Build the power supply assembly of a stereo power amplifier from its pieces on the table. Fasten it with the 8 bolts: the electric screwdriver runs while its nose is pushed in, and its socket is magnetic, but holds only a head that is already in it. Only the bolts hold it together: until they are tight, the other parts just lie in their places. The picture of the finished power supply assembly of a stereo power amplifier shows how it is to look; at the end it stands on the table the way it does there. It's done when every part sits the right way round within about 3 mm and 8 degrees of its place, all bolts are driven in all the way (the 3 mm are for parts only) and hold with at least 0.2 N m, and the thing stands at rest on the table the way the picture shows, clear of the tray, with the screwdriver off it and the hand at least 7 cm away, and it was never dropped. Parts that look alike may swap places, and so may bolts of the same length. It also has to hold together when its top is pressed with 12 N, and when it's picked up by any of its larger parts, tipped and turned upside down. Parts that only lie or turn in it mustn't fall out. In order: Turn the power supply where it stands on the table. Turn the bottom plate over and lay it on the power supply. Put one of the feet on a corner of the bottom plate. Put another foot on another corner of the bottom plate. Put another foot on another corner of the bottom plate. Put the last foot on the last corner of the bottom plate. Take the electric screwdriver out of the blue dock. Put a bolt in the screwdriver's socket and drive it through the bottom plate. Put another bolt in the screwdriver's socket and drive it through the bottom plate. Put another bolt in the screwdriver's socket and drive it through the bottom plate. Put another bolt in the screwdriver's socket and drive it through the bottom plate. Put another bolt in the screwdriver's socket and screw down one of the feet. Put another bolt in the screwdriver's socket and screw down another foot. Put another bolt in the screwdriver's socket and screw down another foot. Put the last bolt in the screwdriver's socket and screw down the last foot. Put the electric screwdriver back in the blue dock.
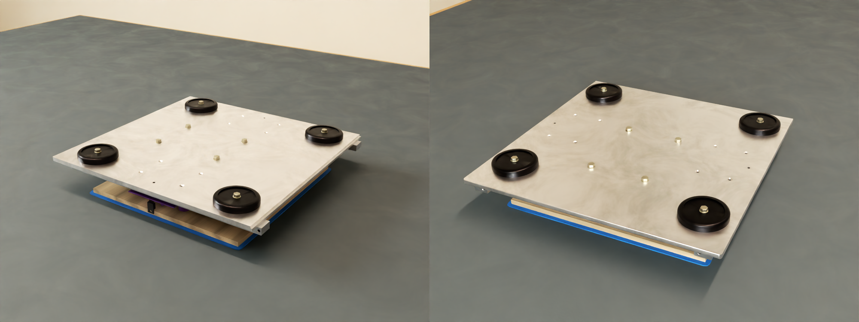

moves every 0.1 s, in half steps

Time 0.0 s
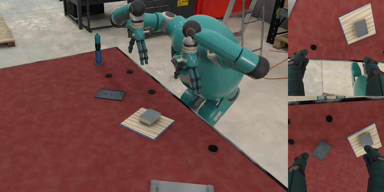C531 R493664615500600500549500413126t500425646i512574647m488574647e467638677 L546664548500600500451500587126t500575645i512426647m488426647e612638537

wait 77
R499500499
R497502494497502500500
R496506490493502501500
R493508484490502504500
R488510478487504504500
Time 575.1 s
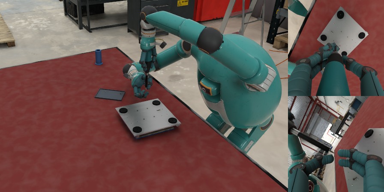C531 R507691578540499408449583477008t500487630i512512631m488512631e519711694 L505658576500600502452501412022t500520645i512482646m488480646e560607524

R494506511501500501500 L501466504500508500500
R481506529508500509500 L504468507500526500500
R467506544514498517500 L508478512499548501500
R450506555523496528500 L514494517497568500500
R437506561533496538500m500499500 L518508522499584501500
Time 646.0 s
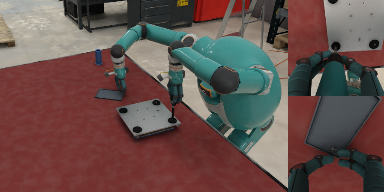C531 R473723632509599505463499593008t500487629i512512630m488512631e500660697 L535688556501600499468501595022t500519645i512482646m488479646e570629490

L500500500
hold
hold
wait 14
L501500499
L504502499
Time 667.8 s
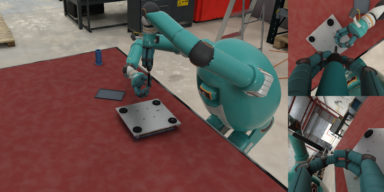C531 R507692577540500408449583478000t500496628i512503630m488503629e503677701 L507656577500600499528501596022t500519645i512482646m488479646e554620524

L487514504
L486518505
L493518504
L499512501
L500506500
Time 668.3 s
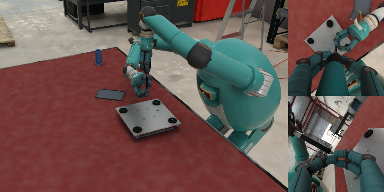C531 R507692577540500408449583478000t500496628i512503630m488503629e503677701 L505660578501600499528501596022t500519645i512482646m488479646e552622525

L499502501499484499500
L497500500499458499500
L499500499500430500500
R500498500 L500500497500406500500
L502500496500392500500e511480500
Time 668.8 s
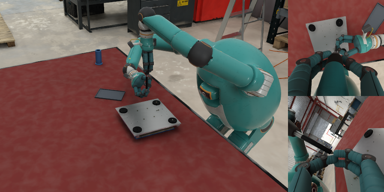C531 R507692577540500408449583478000t500496628i512503630m488503629e503677701 L505661578502600499468501595022t500519645i512482646m488479646e553621525

L500500497500390500500
L500500497500390500500
L500500497499390499500
Ri500496498 L500500497499390499500e514476503
L503500497500390500500
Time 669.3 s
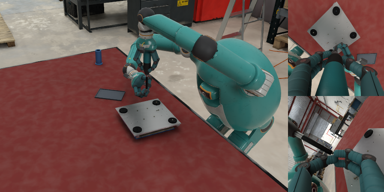C531 R506691577540500408449583477000t500496628i512503630m488503629e503677701 L504661577503600501402502519022t500519645i512482646m488479646e556615526

Rt500504498m500497499 L503500497500392500500
L503502497500390500500
L501500499500392500500e510490496
Rt500503498i500497498 L503500497501396499500e503500492
Rm500498498 L503500500501412499500e500504492
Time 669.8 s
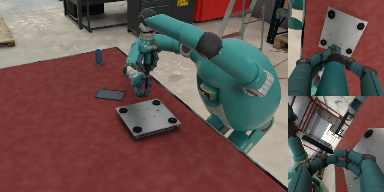C531 R507692577540500408449583477000t500496629i512503630m488503630e503677701 L505661576501600503425503434022t500519645i512482646m488479646e559611524

L504500502500432500500
L501500501500456500500e497504497
Ri500496498m500497498 L501498501
Rt500504497m500496498 L500498500m500529486e494510497
L501496501500500500500
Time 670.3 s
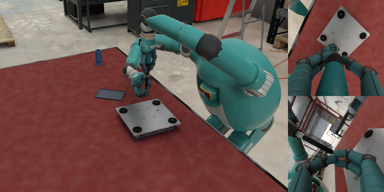C531 R506691577540500408449583477000t500496629i512504630m488504630e503677701 L505661576500600503453503412022t500519645i512482646m488479646e559612523

L501496501
Rt500503498
Rm500497499
hold
Ri500497498
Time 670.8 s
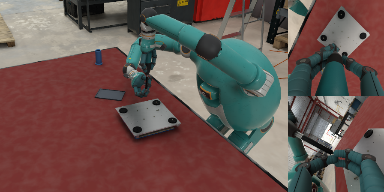C531 R506691577540500408448583477000t500496629i512503630m488503630e503677701 L506661576500600503453503412022t500519645i512482646m488479646e559612523

L499498499501502499500
L499498499501522499500
L499500499500548500500
L497500500499576501500
L499498501499598501500
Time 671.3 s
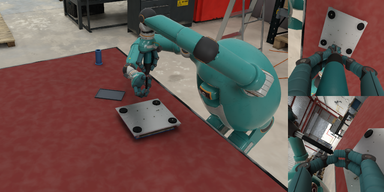C531 R507691577540500408449583478000t500496629i512503630m488503630e503677701 L505661576501600503419503441022t500519645i512482646m488479646e557615523

L497500500500608500500
L499500501500608500500
L499500501501610501500
L500500503501610501500
L500500506499610501500
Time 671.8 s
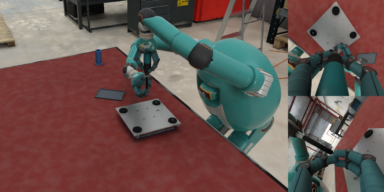C531 R507691577540500408449583478000t500496628i512503630m488503630e503677701 L505661577502600501408502540022t500519645i512482646m488479646e553622523

Rt500506495i500493496m500494496 L498500507499610501500e491510508
Rt500502498i500497498m500497498 L497498506500610500500
Rt500505497i500494497m500495497 L500500503500608500500
Rt500503498i500496497m500496498 L500500500501606501500e501500499
Rt500501500i500498499m500498499 L503500500500602503500
